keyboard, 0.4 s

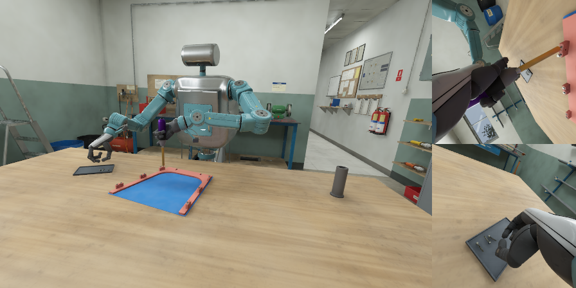R -515 321 854, 18 96 -23, -76 -2 -65, 0, tips 17 37 106, 19 57 108, 6 44 74. L -270 193 824, -65 38 -66, 69 -6 -72, 0, tips 66 -95 79, 21 -30 75, 5 -27 62. Base. Camera 353, 1 24 97, 100 -4 0

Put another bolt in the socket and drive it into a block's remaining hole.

L> f1
